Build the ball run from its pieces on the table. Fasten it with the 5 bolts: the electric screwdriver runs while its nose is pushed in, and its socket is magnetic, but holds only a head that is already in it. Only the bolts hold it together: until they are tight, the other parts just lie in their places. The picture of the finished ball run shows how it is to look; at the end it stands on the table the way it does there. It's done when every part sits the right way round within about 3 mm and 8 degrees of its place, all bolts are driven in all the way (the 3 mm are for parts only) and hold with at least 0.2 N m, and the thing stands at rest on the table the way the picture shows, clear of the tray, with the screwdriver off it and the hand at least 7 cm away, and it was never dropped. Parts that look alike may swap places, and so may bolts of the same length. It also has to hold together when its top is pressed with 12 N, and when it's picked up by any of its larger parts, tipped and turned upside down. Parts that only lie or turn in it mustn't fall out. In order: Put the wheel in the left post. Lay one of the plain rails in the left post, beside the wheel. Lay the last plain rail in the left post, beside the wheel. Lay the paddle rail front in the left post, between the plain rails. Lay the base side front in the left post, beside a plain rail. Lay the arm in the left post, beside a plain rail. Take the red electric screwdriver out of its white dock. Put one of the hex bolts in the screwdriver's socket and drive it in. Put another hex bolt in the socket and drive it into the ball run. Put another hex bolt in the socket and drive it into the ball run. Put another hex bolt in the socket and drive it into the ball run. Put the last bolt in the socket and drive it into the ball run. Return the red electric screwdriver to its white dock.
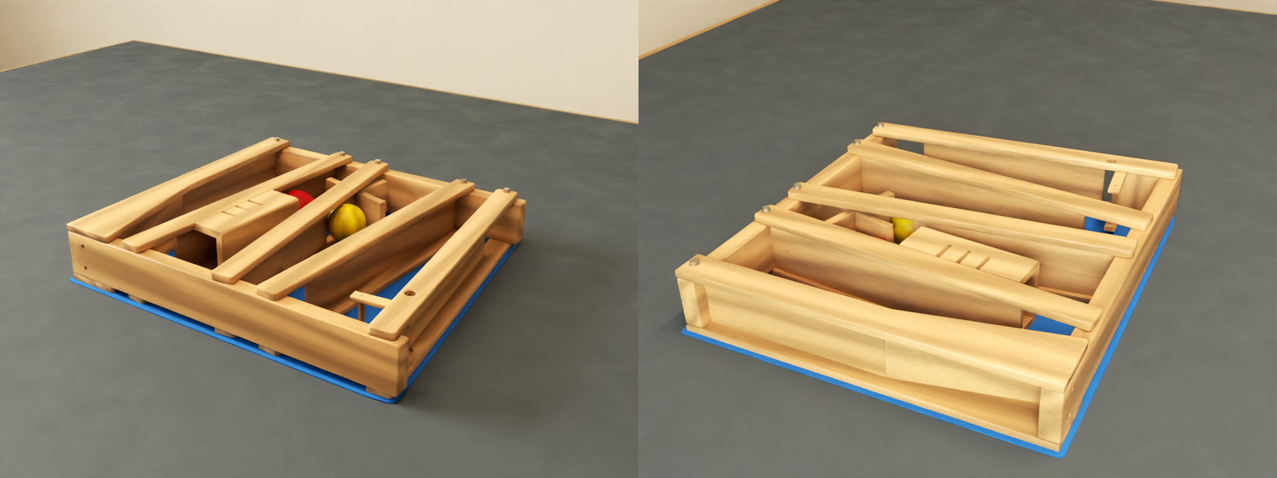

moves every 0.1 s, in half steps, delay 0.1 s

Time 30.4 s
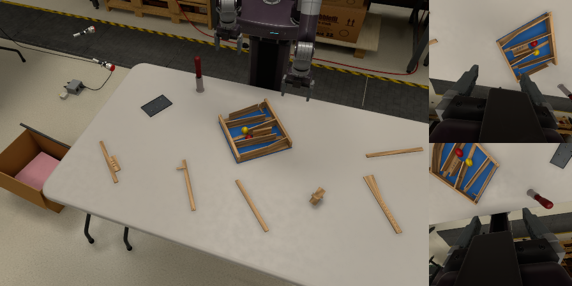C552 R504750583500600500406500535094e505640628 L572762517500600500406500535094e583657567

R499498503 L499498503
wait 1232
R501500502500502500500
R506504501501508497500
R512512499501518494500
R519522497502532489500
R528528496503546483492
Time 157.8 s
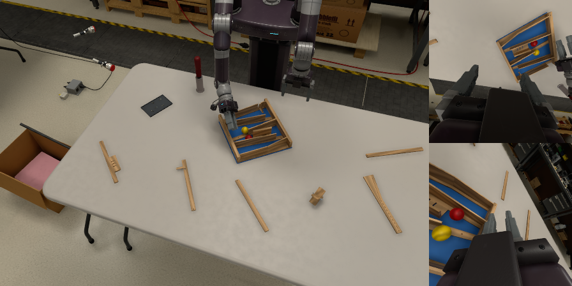C552 R507810515520545413448430451024e498719589 L572762517500600500406500535094e583658568

R498498501
hold
hold
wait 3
B501502500
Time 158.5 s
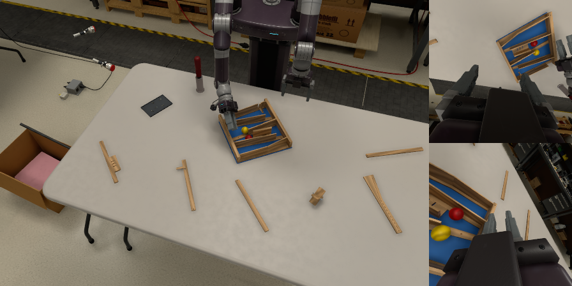C552 R507810515520545413449429451024e498719590 L572762517500600500406500535094e583658568

B502508500
B505517501
B508527501
B510536501
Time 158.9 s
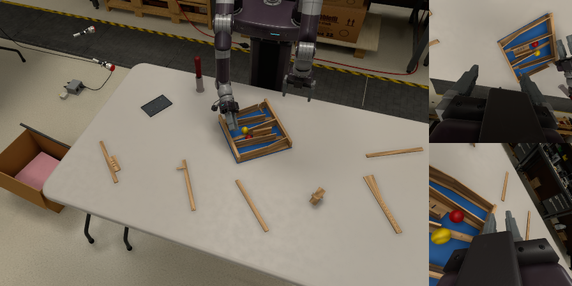C552 R510810512520545413448429451024e504719585 L576762515500600500406500535094e589658563

B512543502
B514549502
B515555502
B516559502
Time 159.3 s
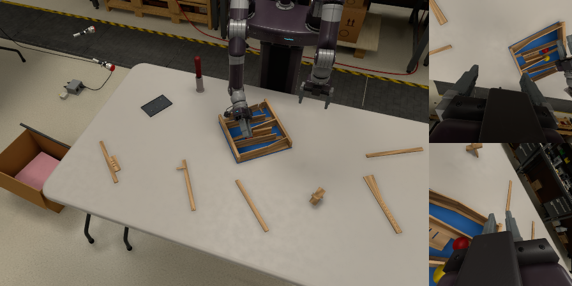C552 R528810499520545413449429451024e522719572 L594762502500600500406500534094e607658551

B518564503
B518565503
B518566502
B518565502
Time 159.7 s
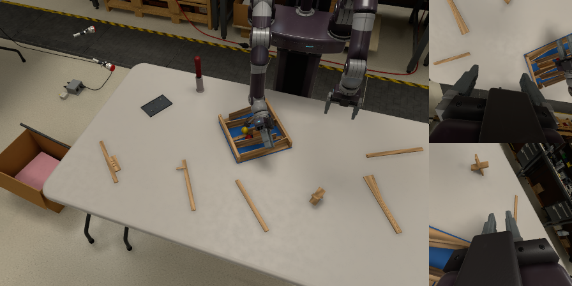C552 R553810482521545413449429451024e547719555 L619762485500600500406500533094e632658534

B518563503
B517560503
B515554502
B514548501
